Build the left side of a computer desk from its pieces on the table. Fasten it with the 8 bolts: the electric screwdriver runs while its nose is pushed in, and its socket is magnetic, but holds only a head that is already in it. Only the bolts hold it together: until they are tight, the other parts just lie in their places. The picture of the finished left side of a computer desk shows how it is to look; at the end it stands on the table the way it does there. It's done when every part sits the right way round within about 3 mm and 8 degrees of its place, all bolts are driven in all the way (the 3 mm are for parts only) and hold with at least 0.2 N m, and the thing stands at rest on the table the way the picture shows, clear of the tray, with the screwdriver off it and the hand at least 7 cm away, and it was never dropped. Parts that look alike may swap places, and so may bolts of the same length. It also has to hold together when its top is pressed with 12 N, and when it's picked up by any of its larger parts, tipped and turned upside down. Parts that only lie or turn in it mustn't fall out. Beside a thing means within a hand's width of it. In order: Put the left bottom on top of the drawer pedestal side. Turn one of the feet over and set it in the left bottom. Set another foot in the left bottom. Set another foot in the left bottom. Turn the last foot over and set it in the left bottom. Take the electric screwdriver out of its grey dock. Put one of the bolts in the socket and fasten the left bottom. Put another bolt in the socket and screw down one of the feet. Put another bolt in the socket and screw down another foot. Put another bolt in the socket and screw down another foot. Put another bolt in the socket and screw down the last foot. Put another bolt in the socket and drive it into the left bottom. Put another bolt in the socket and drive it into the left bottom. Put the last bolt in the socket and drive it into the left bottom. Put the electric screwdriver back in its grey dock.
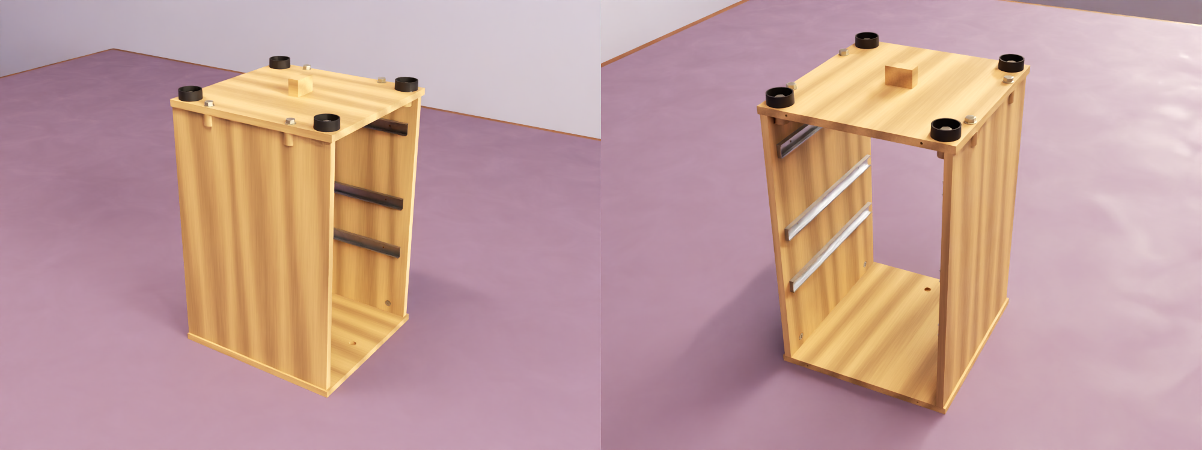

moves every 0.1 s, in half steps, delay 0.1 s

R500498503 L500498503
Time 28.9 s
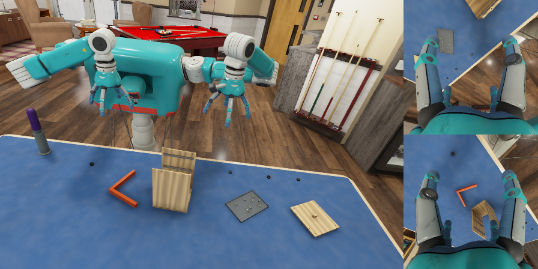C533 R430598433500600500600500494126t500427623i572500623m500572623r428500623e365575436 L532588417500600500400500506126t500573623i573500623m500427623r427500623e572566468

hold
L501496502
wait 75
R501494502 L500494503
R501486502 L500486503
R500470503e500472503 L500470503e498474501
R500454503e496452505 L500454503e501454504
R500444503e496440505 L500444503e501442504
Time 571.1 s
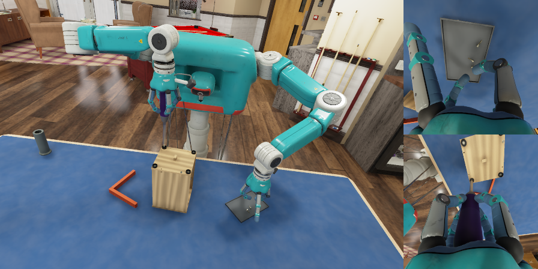C533 R481587413502600502409503459025t500481623i518500623m500519622r481500623e412545436 L567662391500600501600500492011t500512611i593500611m500488611r404500609e622577427

R500504503i472496482m498474484r530496481
R500504503i472496482m498474484r530496481
R500502503i472496482m498474484r530496481
Ri472496482m498474484r530496481
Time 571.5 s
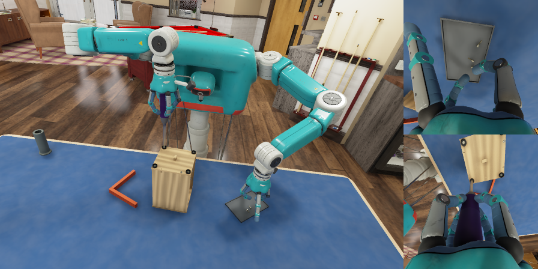C533 R481588413502600502409503459025t500481623i518500623m500519622r481500623e412546436 L567662391500600501600500492011t500512611i593500611m500488611r404500609e622577427

R498504501i472496482m498474484r530496481
Ri472496482m498474484r530496481
Ri472496482m498474484r530496481
Ri472496482m498474484r530496481
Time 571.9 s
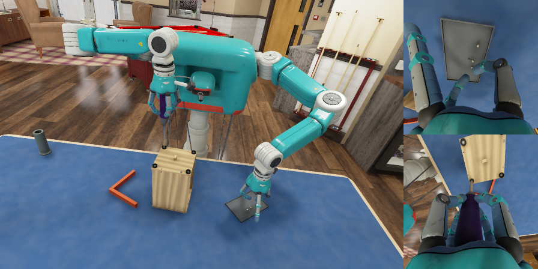C533 R481589413502600502409503459025t500481623i518500623m500519622r481500623e412546436 L567662391500600501600500492011t500512611i593500611m500488611r404500609e622577427

Ri472496482m498474484r530496481
Ri472496482m498474484r530496481
Ri472496483m498474485r530496481
Ri472496483m498474485r530496481
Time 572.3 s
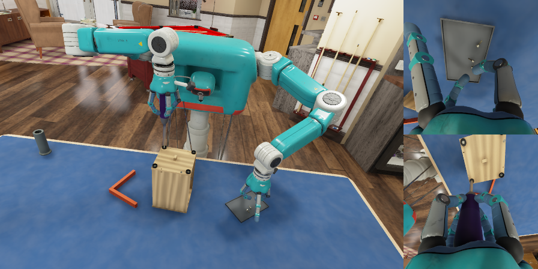C533 R481589413502600502409503459025t500481623i518500623m500519622r481500623e412546436 L567662391500600501600500492011t500512611i593500611m500488611r404500609e622577427

Ri472496482m498474484r530496481
Ri472496482m498474484r530496481
R501504502i472496482m498474484r530496481
R501508502i472496483m498474485r530496481
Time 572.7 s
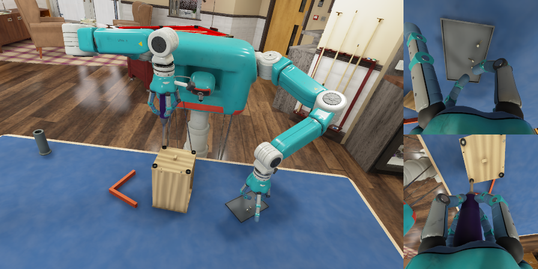C533 R481589413502600502409503459025t500481623i518500623m500519622r481500623e412546436 L567662391500600501600500492011t500512611i593500611m500488611r404500609e622577427

R503506500i472496483m498474485r530496481
R503504500i472496483m498474485r530496481
R502504503i472496483m498474485r530496481
Rt500519490i472496483m498474485r530496482
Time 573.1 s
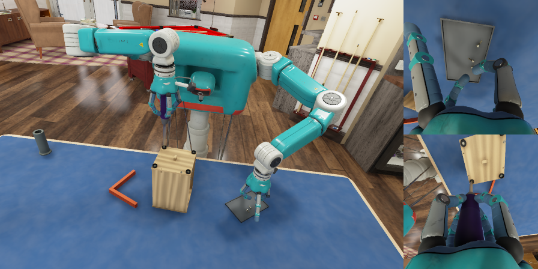C533 R481589413502600502409503459025t500481623i518500623m500519622r481500623e413546435 L567662391500600501600500492011t500512611i593500611m500488611r404500609e622577427

R498504504i472496483m498474485r530496482
R495504503i472496483m498474485r530496482
Rt500520489i472496482m498474484r530496481
R496504501i472496482m498474484r530496481
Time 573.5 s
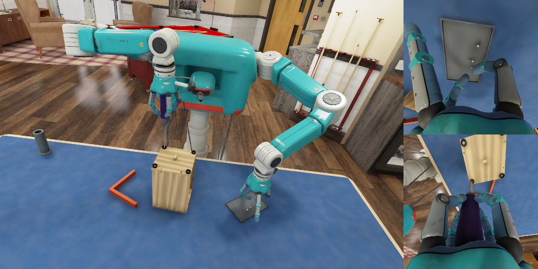C533 R481589413502600502409503459025t500481623i518500623m500519622r481500623e412546436 L567662391500600501600500492011t500512611i593500611m500488611r404500609e622577427

R497504500t500519490i472496483m498474485r530496482
R499504498i472496483m498474485r530496482
R502504499i472496483m498474485r530496482
Ri472496482m498474484r530496481
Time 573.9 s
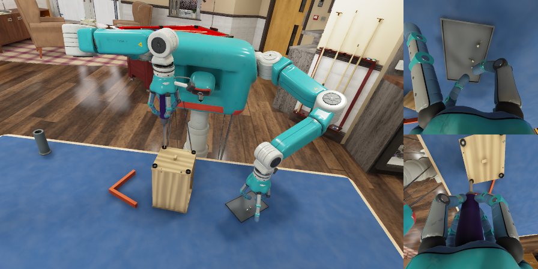C533 R481589412502600502409503459025t500481623i518500623m500519622r481500623e412546436 L567662391500600501600500492011t500512611i593500611m500488611r404500609e622577427

R499504506t500520489i472496483m498474485r530496481
R497498507i472496483m498474485r530496481
Ri472496483m498474485r530496481
Ri472496482m498474484r530496481
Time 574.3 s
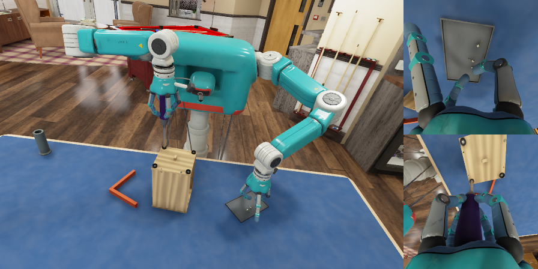C533 R480590413502600502409503459025t500481623i518500623m500519622r481500623e412547436 L567662391500600501600500492011t500512611i593500611m500488611r404500609e622577427

Ri472496483m498474485r530496481
Ri472496483m498474485r530496481
Ri472496483m498474485r530496481
Ri472496483m498474485r530496481
Ri472496483m498474485r530496481
Ri472496483m498474485r530496481
Ri472496483m498474485r530496481
R501498502i472496483m498474485r530496481
R503498500i472496483m498474485r530496481
R506498501i472496483m498474484r530496481
Ri472496483m497474484r530496481
R502498503i472496483m497474485r530496481
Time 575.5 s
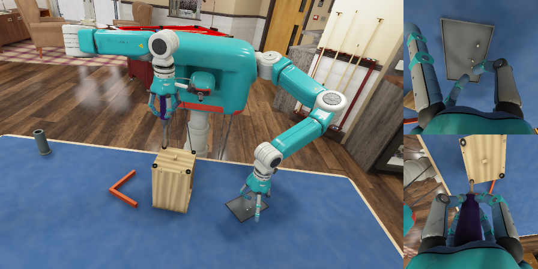C533 R481590412502600502409503459025t500481623i518500623m500519622r481500623e412547435 L567662391500600501600500492011t500512611i593500611m500488611r404500609e622577427

R499498506i472496483m497474485r530496481
R497498507i472496483m497474485r530496481
R495498503i472496483m497474485r530496481
R496498501i472496483m497474485r530496481
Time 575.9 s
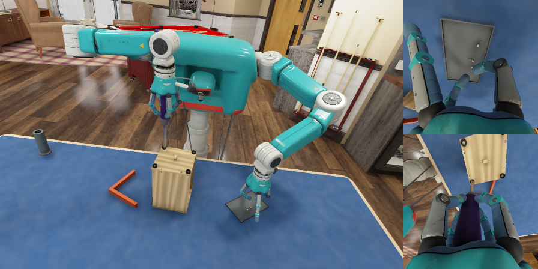C533 R481590413502600502409502459025t500481623i518500623m500519622r481500623e412547436 L567662391500600501600500492011t500512611i593500611m500488611r404500609e622577427

R497498500i472496483m497474485r530496481
R500498497i472496483m497474485r530496481
Ri472496483m497474485r530496481
R504498499i472496483m497474485r530496481
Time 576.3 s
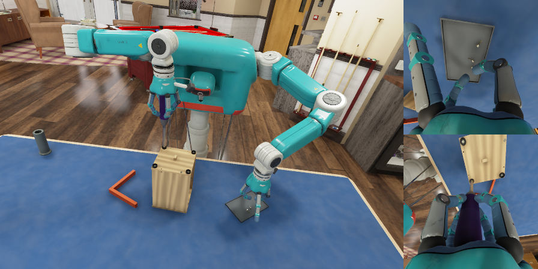C533 R480590412502600502409503459025t500481623i518500623m500519622r481500623e412547436 L567662391500600501600500492011t500512611i593500611m500488611r404500609e622577427

R503498500i472496483m497474485r530496481
R499498506i472496483m497474484r530496481
R496498508i472496483m497474484r530496481
Ri472496483m497474484r530496481
